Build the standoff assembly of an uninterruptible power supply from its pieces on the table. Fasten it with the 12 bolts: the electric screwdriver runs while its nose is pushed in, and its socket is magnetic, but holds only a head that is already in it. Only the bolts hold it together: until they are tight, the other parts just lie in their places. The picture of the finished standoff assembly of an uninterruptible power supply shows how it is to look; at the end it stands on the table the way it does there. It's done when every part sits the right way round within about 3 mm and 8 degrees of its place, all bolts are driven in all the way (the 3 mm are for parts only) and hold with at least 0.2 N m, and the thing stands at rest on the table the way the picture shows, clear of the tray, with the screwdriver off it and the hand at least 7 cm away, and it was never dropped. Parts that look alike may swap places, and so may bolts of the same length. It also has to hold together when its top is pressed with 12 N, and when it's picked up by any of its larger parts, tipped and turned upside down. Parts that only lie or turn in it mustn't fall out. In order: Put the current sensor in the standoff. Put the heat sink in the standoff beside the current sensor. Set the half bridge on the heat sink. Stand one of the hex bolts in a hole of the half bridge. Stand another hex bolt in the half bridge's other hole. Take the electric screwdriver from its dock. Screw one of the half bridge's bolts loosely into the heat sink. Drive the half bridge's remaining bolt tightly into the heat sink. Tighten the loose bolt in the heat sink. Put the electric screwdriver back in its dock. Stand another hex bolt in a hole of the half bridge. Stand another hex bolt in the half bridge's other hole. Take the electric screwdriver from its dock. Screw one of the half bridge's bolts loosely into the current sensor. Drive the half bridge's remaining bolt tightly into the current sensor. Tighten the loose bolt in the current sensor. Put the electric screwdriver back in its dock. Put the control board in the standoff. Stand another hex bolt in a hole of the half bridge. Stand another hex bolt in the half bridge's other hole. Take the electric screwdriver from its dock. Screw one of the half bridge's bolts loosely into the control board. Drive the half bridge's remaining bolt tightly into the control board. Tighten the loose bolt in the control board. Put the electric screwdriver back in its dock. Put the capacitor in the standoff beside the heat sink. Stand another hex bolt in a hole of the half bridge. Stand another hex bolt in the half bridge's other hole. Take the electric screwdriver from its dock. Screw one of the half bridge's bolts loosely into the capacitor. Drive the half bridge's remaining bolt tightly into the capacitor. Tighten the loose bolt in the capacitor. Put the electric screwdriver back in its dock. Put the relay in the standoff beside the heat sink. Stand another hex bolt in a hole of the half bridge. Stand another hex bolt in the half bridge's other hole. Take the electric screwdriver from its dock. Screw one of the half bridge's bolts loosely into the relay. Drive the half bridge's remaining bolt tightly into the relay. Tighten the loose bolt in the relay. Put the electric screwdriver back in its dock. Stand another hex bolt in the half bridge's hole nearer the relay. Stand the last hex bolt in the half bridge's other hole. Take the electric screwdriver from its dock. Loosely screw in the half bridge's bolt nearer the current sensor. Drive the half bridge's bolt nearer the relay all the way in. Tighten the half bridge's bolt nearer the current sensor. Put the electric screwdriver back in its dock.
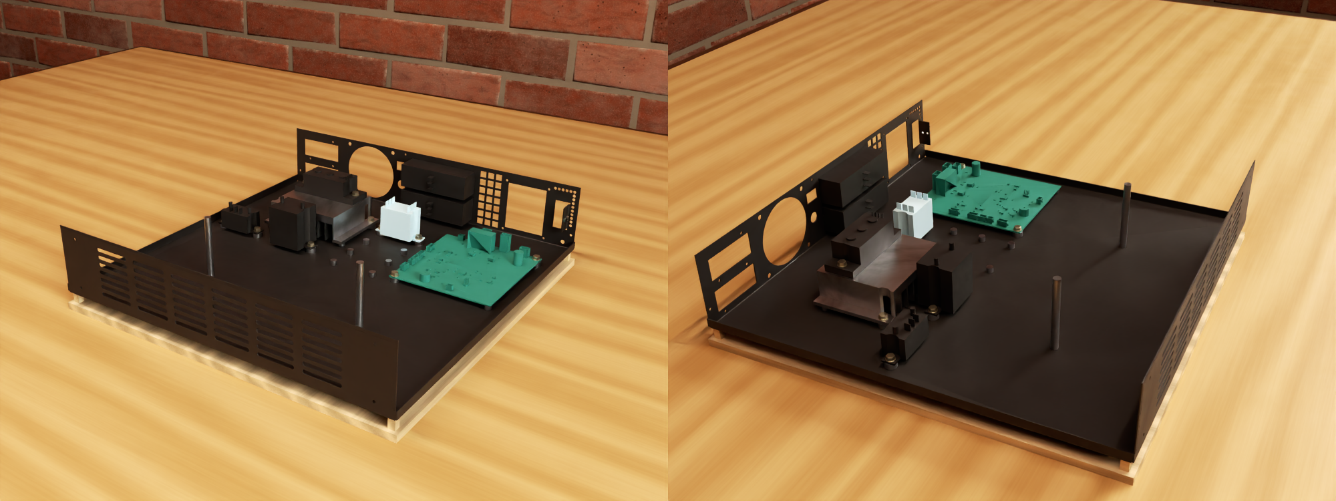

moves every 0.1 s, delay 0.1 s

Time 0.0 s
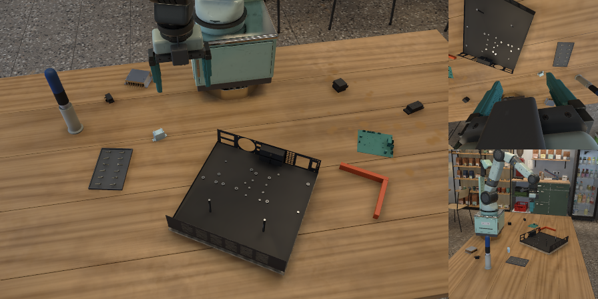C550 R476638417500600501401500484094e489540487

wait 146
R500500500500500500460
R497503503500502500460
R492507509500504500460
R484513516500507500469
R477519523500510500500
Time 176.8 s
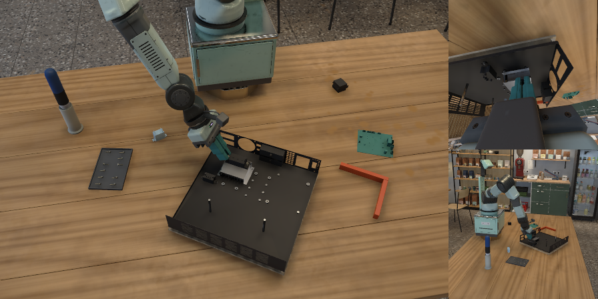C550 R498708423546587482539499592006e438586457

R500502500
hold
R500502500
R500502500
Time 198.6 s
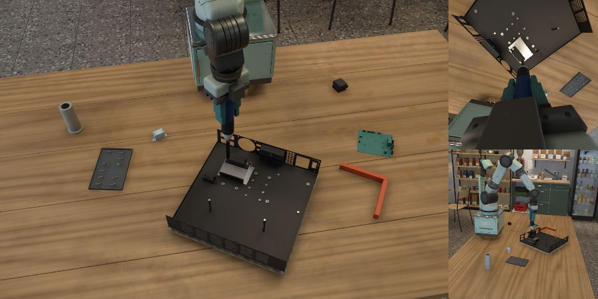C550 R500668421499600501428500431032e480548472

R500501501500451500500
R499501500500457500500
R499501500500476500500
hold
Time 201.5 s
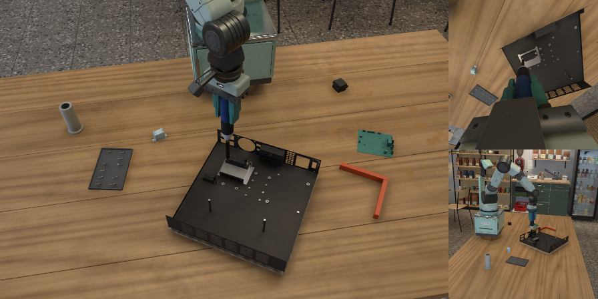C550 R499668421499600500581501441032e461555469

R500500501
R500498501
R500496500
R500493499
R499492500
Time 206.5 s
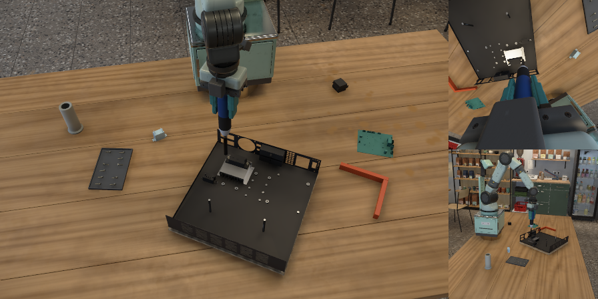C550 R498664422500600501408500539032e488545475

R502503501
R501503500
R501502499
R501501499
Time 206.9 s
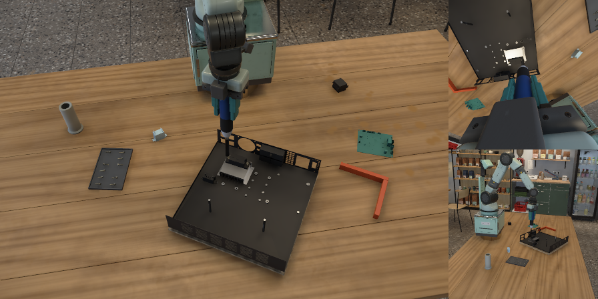C550 R499666422500600501408500539032e488546474

R501501500
hold
R501500500
hold
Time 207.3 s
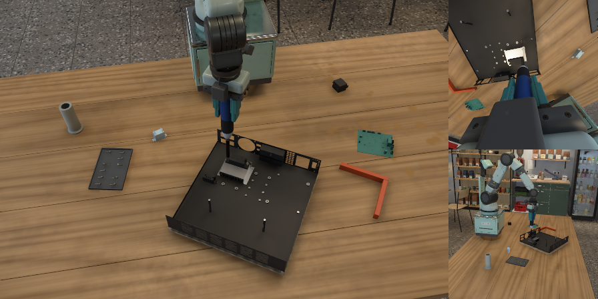C550 R499667422500600501408500539032e488546473

R500500500
R500501500
hold
R500499500
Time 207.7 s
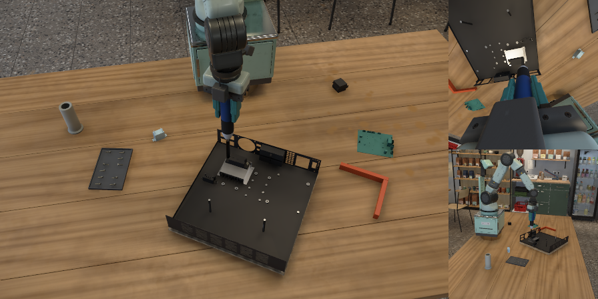C550 R500667422500600501408500539032e488546473

hold
hold
hold
hold
hold
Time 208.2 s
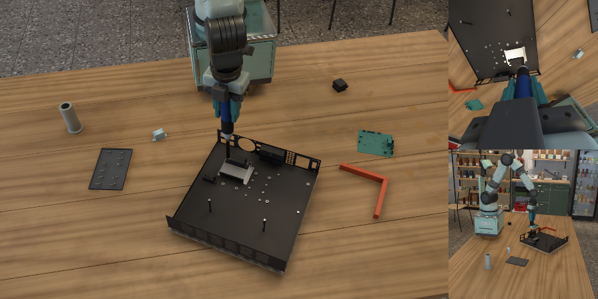C550 R500667422500600501408500539032e488546473

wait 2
R500500500
R500501500
R500502500500493500500
R500502500500482500500
R500501500500474500500
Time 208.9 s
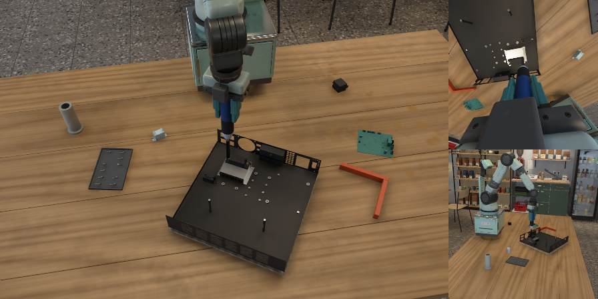C550 R500668422500600501406500535032e488546472

R500501500500469500500
R500501500500464500500
R499501500500461500500
R499501500500458500500
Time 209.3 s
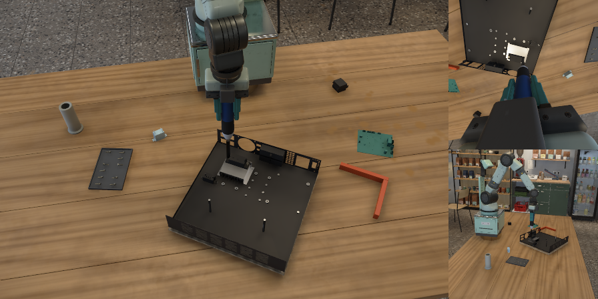C550 R500668422500600502400500498032e485547472

R499502500500457500500
R500502500500454500500
R500501500499453500500e484505498
R499501500499452500500
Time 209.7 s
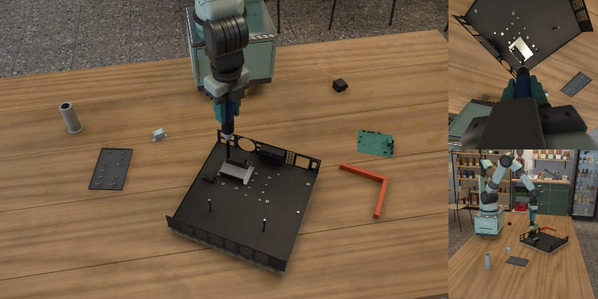C550 R500668422500600502421501438032e480548471

R499501500500451500500
R499501500500465500500
hold
hold
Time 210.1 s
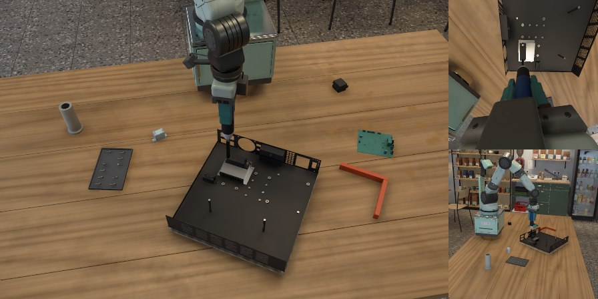C550 R499668422499600501483501401032e473550471

hold
hold
R500499500500499500500
R500500500
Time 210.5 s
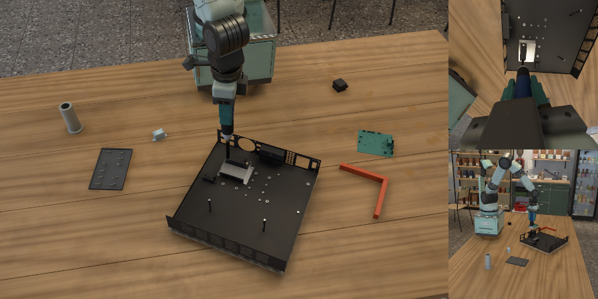C550 R499668422499600501485501401032e473550471

R500501500
R500499500
hold
hold
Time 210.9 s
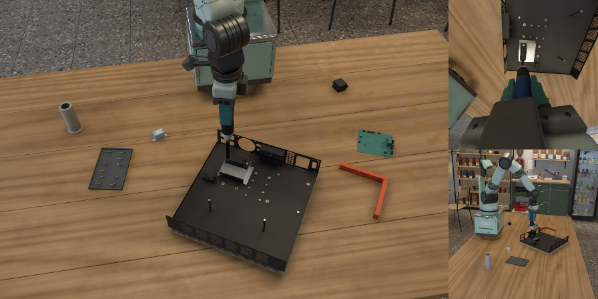C550 R499668422499600501486501401032e473550471

hold
hold
hold
hold
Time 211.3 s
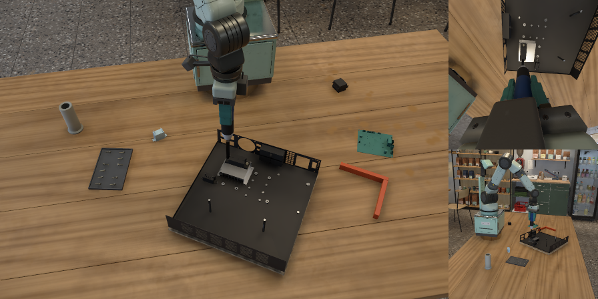C550 R499668422499600501486501401032e473550471

R500499500500497500500
R500499500500479500500
R500499500500459500500
R500499500500450500500
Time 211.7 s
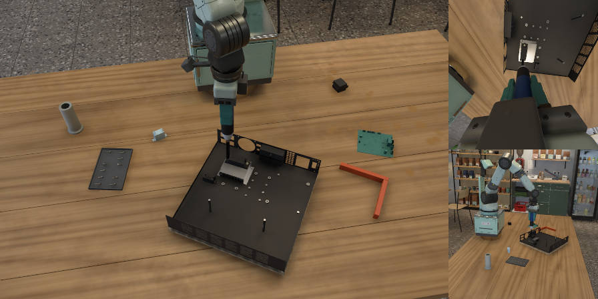C550 R499668422499600501499501400032e472551471

R500499500499450500500
R500499500499450500500
R500499499500449500500
R501499499500449500500e476514496
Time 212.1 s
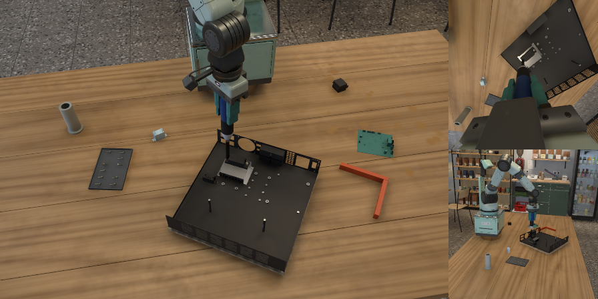C550 R499668422499600500568501427032e464554470

R500499500500449500500
R500499500500449500500
R500500500500450499500
R500500500500449499500
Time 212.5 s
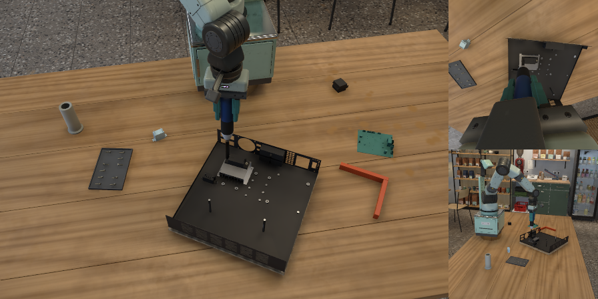C550 R499668421499600500600501496032e454560468

R501499500500453500500
R501499500500471500500
hold
hold
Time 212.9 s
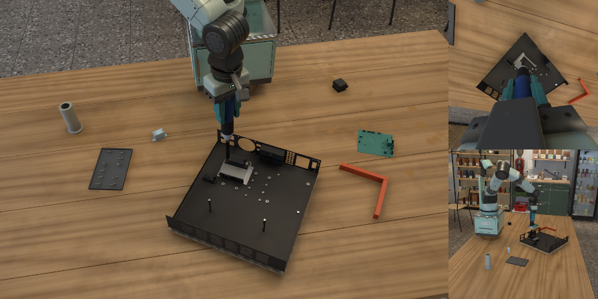C550 R500668421500600500583500556032e447566467

R500499500500500500500
hold
hold
R500498500
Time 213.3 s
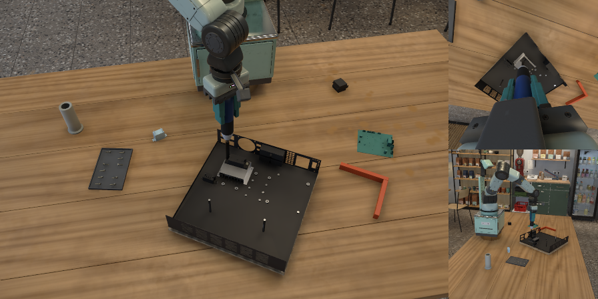C550 R499668421500600500582500557032e447566467

R500496500
R500495500
hold
hold
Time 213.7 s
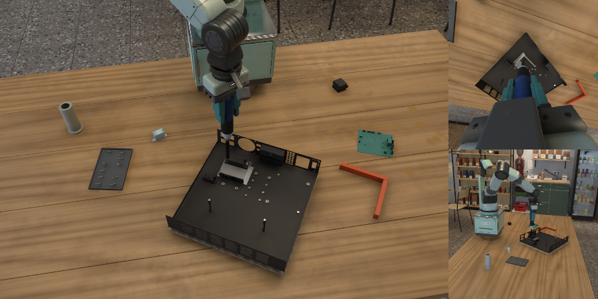C550 R499667421500600500582500557032e447566467

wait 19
R500498500
R500495500
R499493501
R498493501
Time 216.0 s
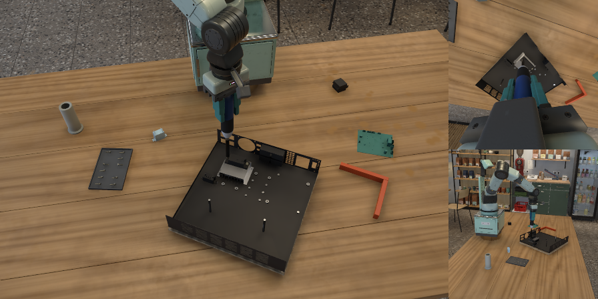C550 R499666421500600500582500557032e447565468

R497493501
R498492501
R499490501500501500500
R500484500500504500500
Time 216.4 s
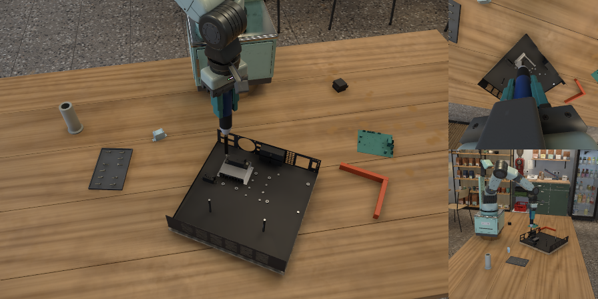C550 R499663422500600500582500557032e447564470

R501482499500511500500
R503486498500522500500
R505491498500531500500
R506494498500534500500
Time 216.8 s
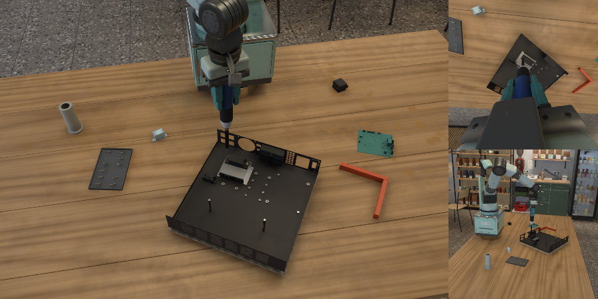C550 R499657422500600500594500535032e449559474

R506495498500535500500e517489502
R506497498500536500500
R506498498500536500500
R505498498500535500500
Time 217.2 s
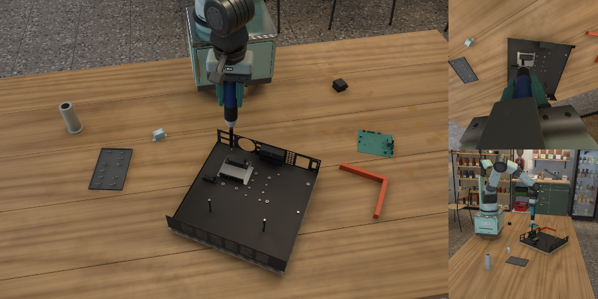C550 R502655421500600500598500482032e457554475

R506498498500536500500
R506499498501536500500
R506500498501535500500
R505500498500535500500
